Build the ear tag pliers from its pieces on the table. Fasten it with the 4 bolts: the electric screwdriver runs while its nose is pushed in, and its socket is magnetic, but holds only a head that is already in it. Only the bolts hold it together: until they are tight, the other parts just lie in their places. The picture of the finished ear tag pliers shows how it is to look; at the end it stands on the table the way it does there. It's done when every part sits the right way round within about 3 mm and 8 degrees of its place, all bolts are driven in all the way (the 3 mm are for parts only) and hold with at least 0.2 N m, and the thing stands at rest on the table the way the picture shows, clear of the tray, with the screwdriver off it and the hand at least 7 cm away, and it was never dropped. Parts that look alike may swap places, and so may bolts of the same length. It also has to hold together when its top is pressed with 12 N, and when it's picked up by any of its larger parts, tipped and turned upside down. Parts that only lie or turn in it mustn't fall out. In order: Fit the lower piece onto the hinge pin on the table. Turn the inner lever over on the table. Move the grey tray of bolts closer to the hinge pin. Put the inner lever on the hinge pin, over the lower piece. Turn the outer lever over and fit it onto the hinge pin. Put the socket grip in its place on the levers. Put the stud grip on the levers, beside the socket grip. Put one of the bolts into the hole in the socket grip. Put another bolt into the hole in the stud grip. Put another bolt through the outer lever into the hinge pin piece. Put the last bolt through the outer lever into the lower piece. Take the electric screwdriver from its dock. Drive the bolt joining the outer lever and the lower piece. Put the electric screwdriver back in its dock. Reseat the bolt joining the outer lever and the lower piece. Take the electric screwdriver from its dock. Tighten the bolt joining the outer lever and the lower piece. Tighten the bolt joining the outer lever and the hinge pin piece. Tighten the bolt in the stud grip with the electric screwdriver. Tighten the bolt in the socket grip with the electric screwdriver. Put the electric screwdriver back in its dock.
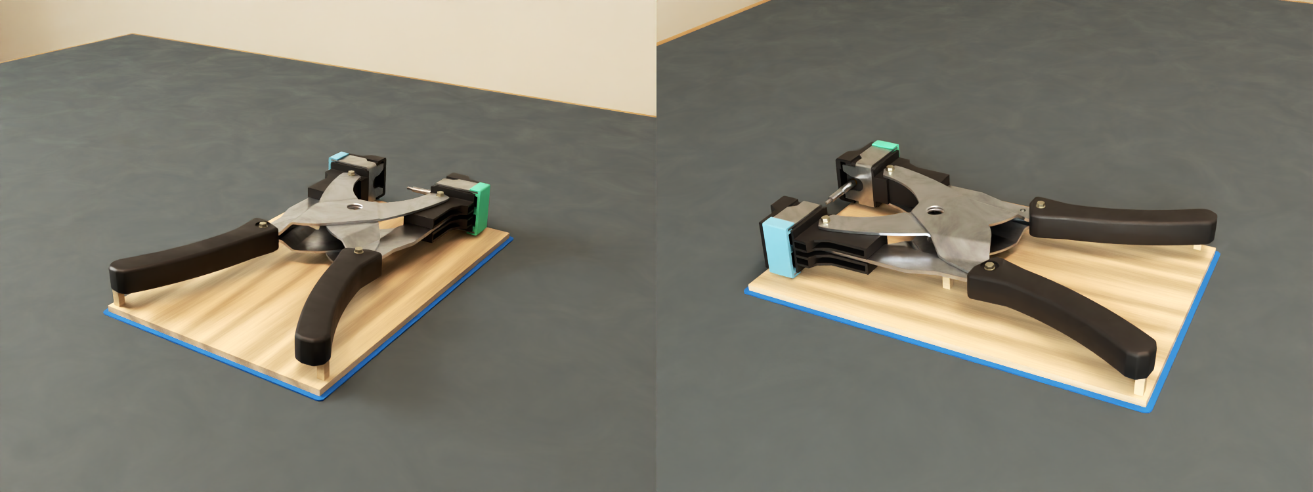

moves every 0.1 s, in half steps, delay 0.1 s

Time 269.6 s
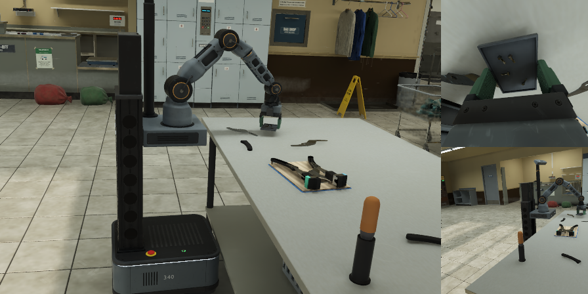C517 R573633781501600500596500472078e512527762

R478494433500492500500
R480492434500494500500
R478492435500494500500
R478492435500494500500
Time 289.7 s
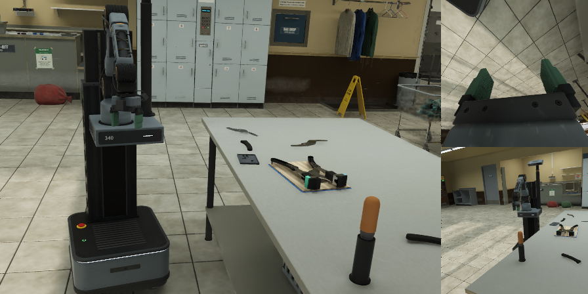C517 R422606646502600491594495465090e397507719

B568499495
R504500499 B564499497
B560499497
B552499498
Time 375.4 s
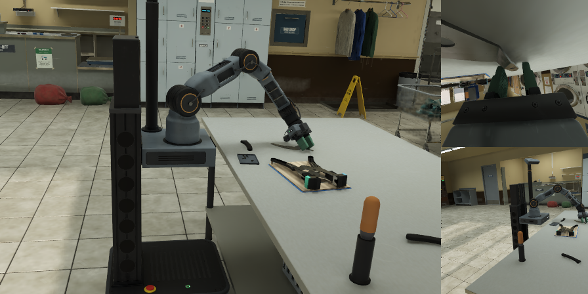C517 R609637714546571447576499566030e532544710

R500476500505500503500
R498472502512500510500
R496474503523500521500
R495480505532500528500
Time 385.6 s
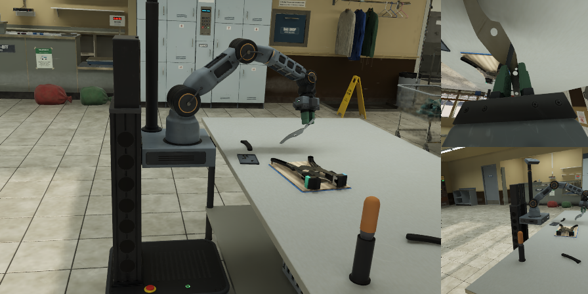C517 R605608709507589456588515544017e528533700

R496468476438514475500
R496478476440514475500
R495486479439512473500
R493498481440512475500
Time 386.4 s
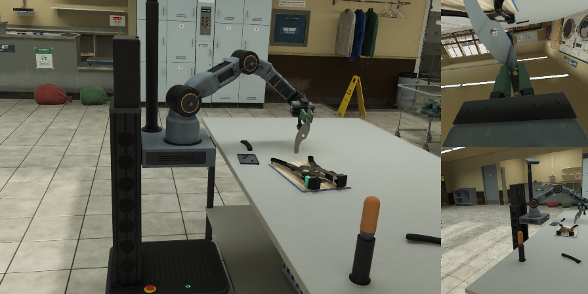C517 R603602701516522404599503517017e532547712

R496528513485504494500
R496526527500502498500
R496526539510500501500
R495530547525500504500
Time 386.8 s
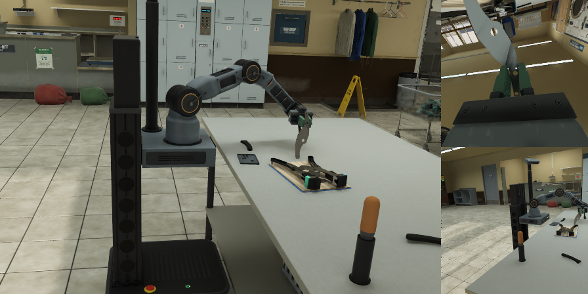C517 R602607703514508401599499514017e535556715

R494534552539500506500
R491534550552500506500
R491536550562500507500
R493536546566500508500
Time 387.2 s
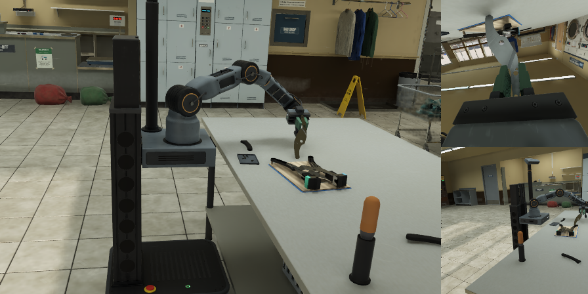C517 R601613712513528405599500514018e533556718

R496534539568500510500
R497536535568500508500
R497538533568502508500
R497540531568500508500
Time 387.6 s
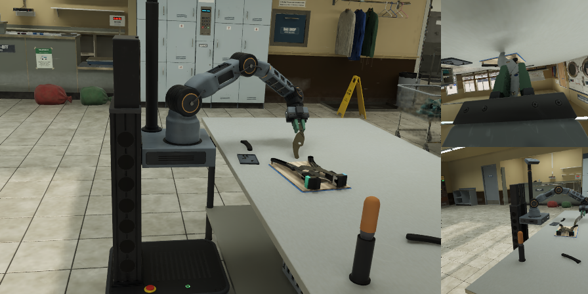C517 R599621722510572432599500514018e531548715

R496540527568500510500
R495540521564500509500
R496540517558500508500
R498536512547500505500
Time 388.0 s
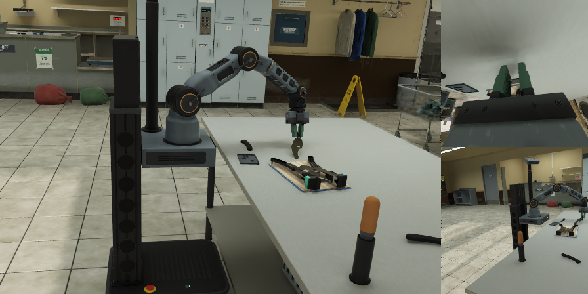C517 R598630728504596472599500514018e531541707

R499532508535500505500
R499530504521500503500
R498528502510500501500
R498522502504500501500
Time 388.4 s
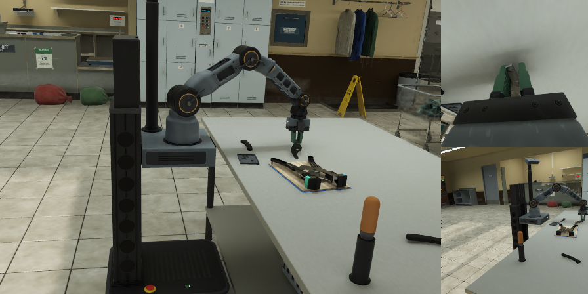C517 R598636730500600497599500514018e533541703

R498516500
R500510500502502500500
hold
R500500500
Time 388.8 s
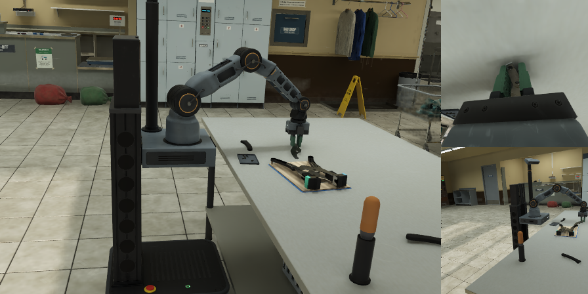C517 R598641730500600500599500514018e534543703

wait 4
R500500500500500500514
R500500500500500500513
hold
hold
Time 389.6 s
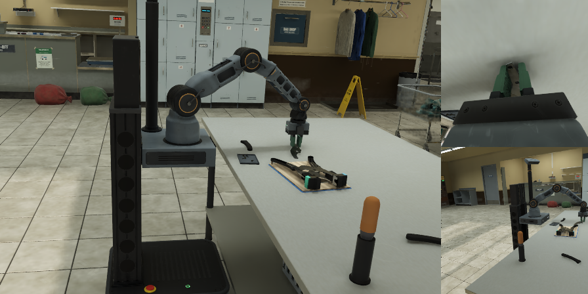C517 R597641730500600500599500513017e534543703

hold
hold
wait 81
R500496500
R500488500
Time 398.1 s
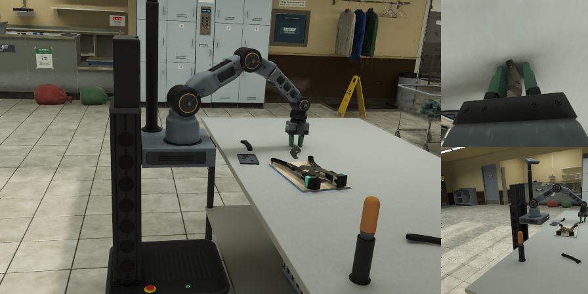C517 R597641731500600500599500513030e534543703

R500480498
R501472490502506500500
R498470476502514500533
R494470458504522497500
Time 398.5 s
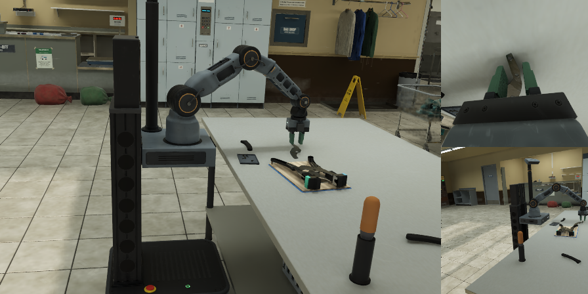C517 R598636729500600501599499511030e533540702

R489476443507532495500
R489480429509542495500
R489486425509544495500
R490492433507540495500
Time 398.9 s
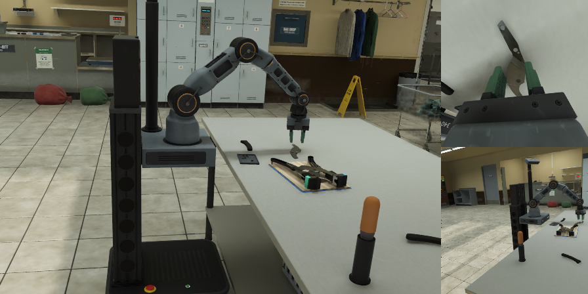C517 R596632719504600505599497490038e529532695

R490500449506530497500
R495506466504520497500
R497508482502510500500
R499504492500504500500
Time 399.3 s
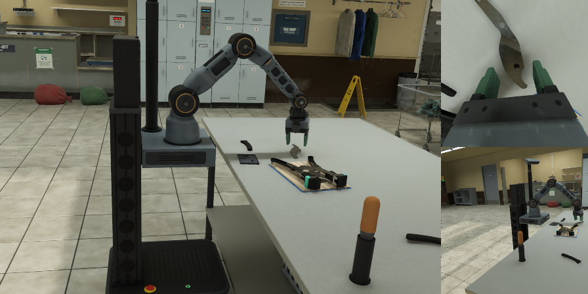C517 R594632707509599509594495466063e526528689

R500502498
hold
hold
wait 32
R500506500
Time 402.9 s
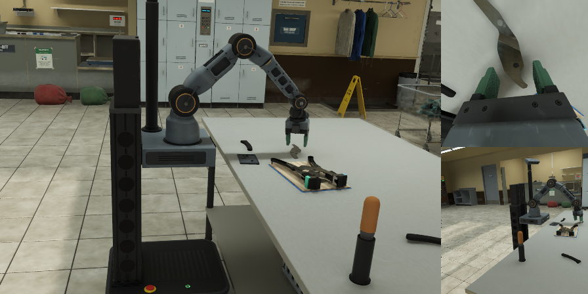C517 R594632706509599508594495466063e527528688

R498512498
R498522498
R498528500498502502500
R498528500
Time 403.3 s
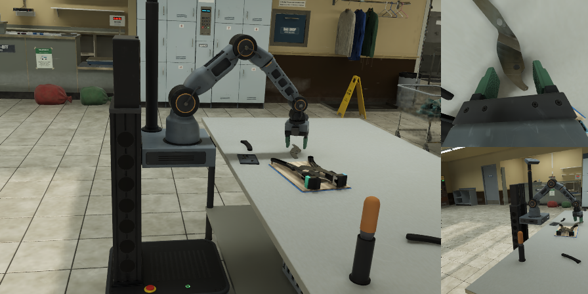C517 R594635706508599508594495465063e528529688

R498524500
R498516498
R498510498
R500504498
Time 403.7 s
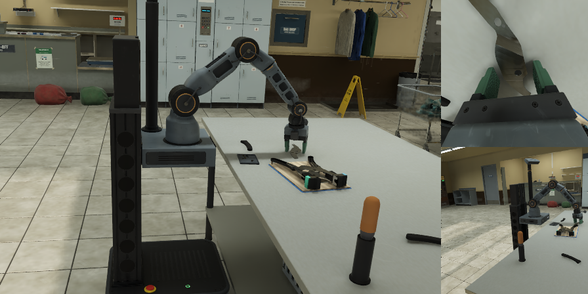C517 R593640706508599508594496465063e530532689

hold
R500500500
R500500500500500500460
R500500500500500500460
R500500500500500500460
hold
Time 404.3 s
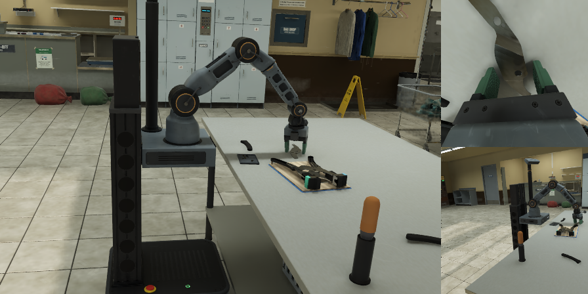C517 R593640706508599508593496465063e530532689

R500500500500500500460
R500500500500500500460
R500500500500500500490
R500500500500500500490
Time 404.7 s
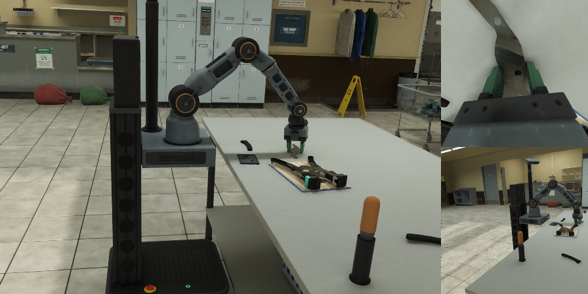C517 R593640706508599508593495465044e530532689

R500500500500500500490
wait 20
R500498500
R500490500
R500480498
R501466490
R501454478500500502500
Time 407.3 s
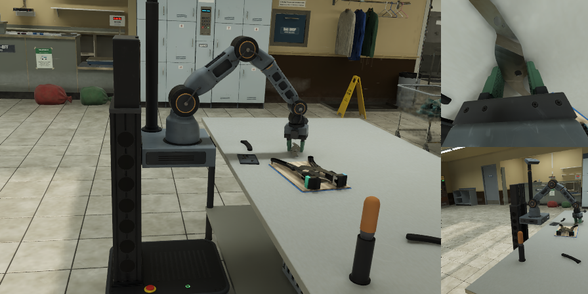C517 R593638706508599508593495465044e529531689

R502442461499502504500
R502442445497502507500
R503448427497502507500
R503460413497504509500
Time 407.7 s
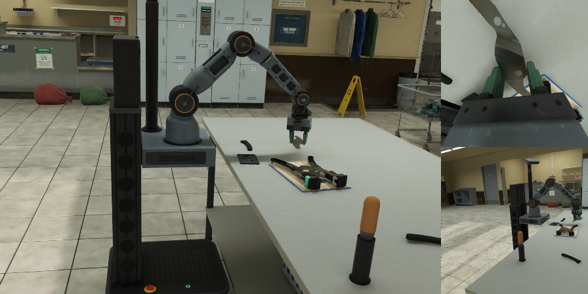C517 R594626697505600506593498464044e525526685

R503474400497504509500
R501486395495504509500
R500492393495504509500
R502494394496506511500
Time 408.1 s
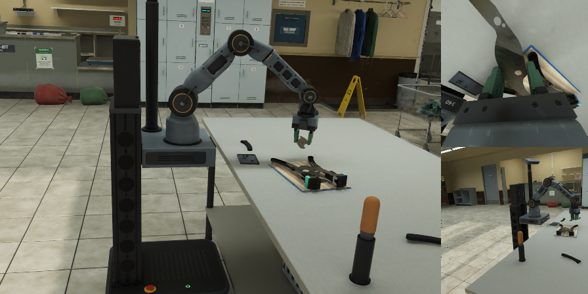C517 R594621676499600504592503461044e524524676

R504494394496506511500
R504494394493504509500
R502492393495504509500
R501494395495504509500
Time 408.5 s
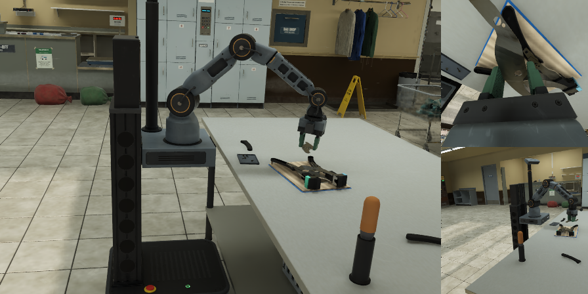C517 R595620653492600501590508458044e527527667

R501502395495504509500
R502514405495504509500
R503524423497504507500
R502528445497502505500
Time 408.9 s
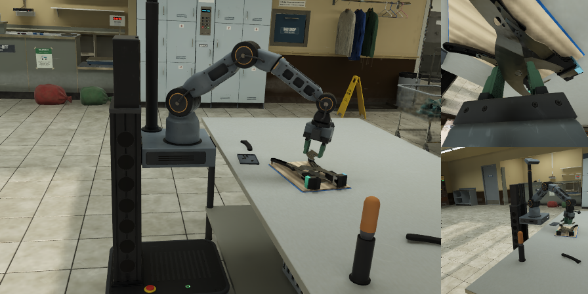C517 R595621634486599499588512455044e530534658

R502526469
R500522488
R499512496
hold
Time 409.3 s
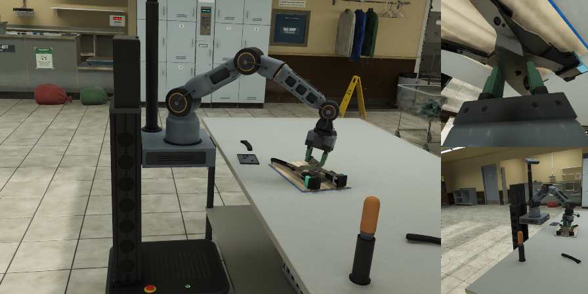C517 R595626627484599498588513454044e533539654

hold
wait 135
R502504500
R502508500
R502510498
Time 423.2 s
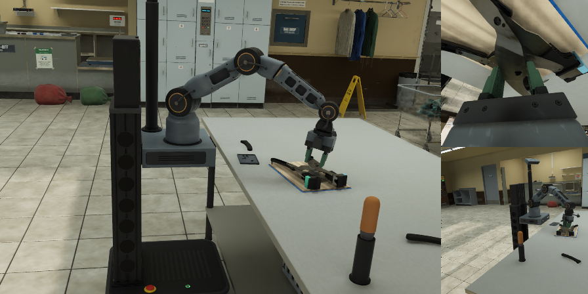C517 R596627626484599497588513454044e533539654

R500506498
R500504500
R501504504
R500504502
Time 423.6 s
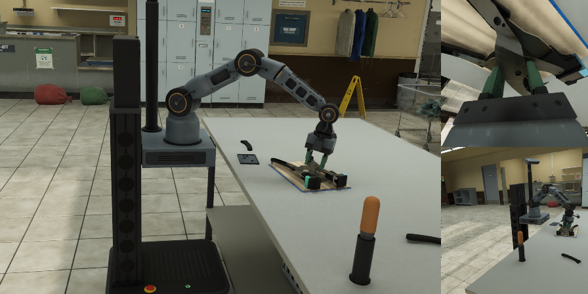C517 R596628626484599497588513454044e534540654

R500502498
R499500494
R501500494
R500500498
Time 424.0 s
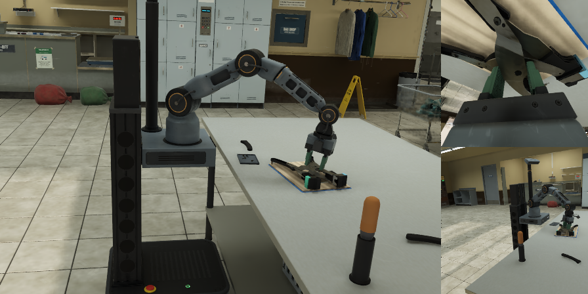C517 R596629626484599497588513454044e534540653

R498500500498500500500
R496502501496502501500
R494502501496500501500
R494502499
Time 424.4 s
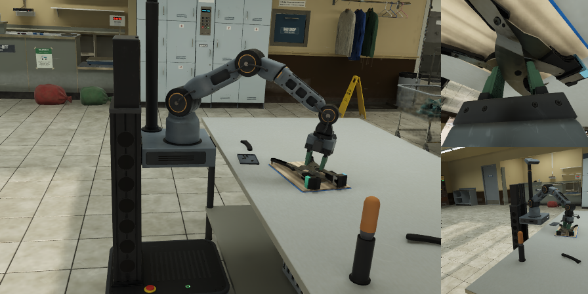C517 R596629626484599497588513453044e534540654

R493500497498500498500
R493502497497500496500
R492502499499498490500
R493504497500498488500
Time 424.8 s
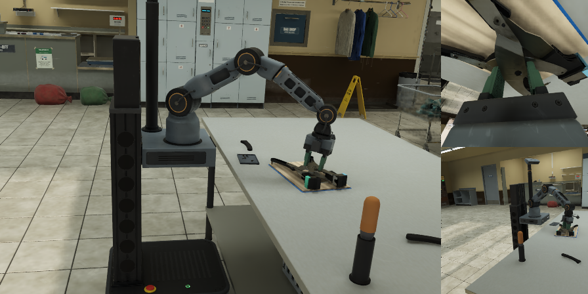C517 R595630626486599495588510453044e533539654

R493504495500498488500
R493502495502498488500
R493502497502498490500
R495500497503496491500
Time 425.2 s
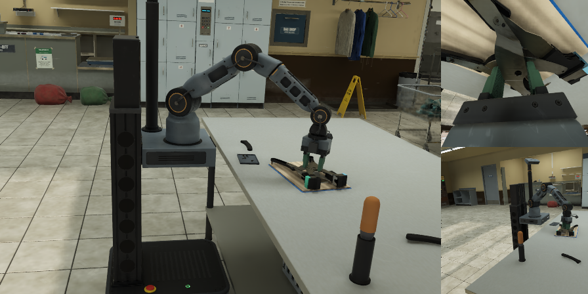C517 R594631626496600496588502453044e530535654

R497500496503494491500
R502500498503494493500
R502500500504496497500
R502500500
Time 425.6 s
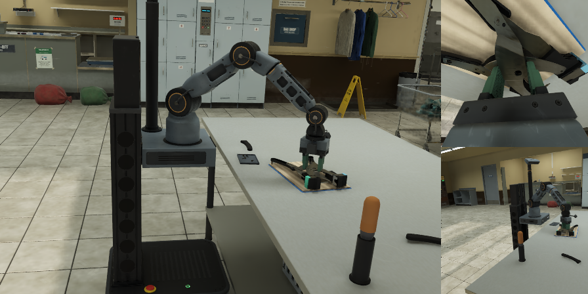C517 R595631626503600499589497455044e528534653

hold
hold
hold
hold
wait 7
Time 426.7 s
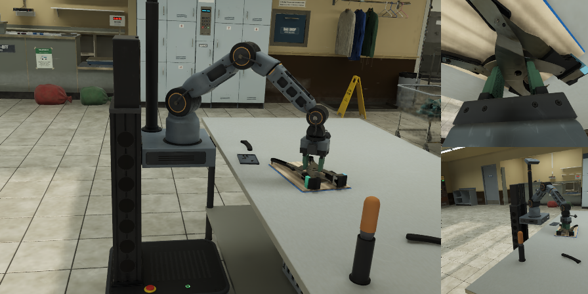C517 R595631626502600500590498456044e529534653

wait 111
R500500500500500500514
R500500500500500500510
hold
hold
hold
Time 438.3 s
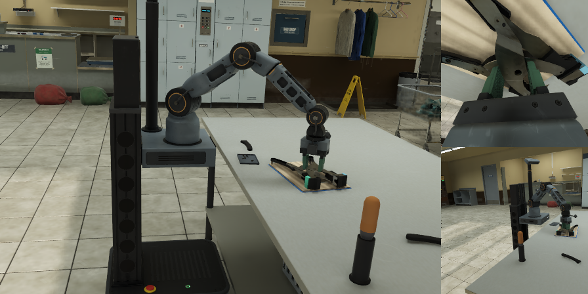C517 R595631626503600500590498456046e529534653

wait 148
R500498500
R500492500
R498482502500500500486
R492472513500498500500
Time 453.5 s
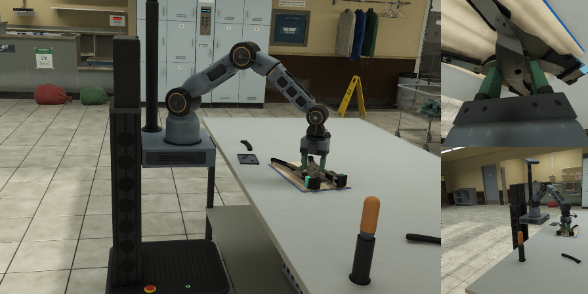C517 R595631626502600500590498456054e528534653

R484468529500496500500
R473472551500492500500
R462480570500488500500
R454488588500486500500
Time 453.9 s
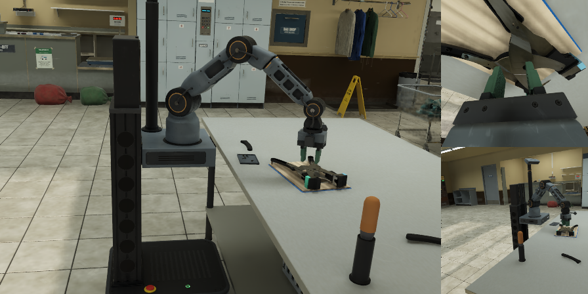C517 R592626630503600500590497457040e524528657

R448494597500484500500
R446498599500482502500
R448498599500482502500
R448500601500484502500
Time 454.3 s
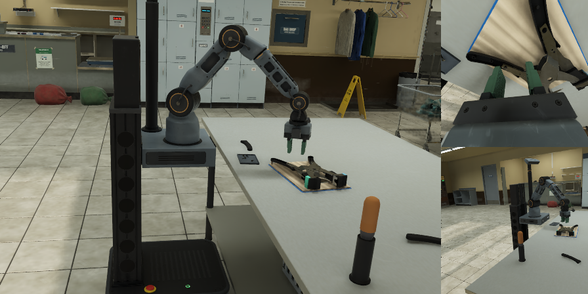C517 R581623651503600500595497469040e516519666

R447502603500484500500
R446506601500484500500
R448508599502482502500
R446512599502482502500
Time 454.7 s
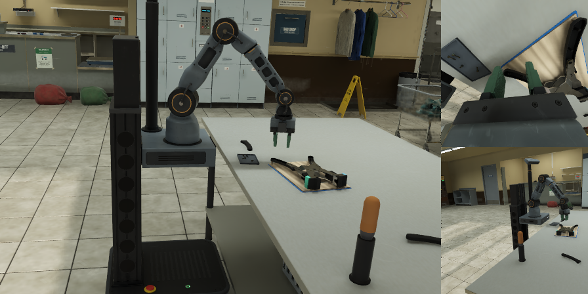C517 R570624672503600499598497481040e509514675

R445516603500484500500
R445516603500484500500
R445514603500482502500
R444514601502482502500
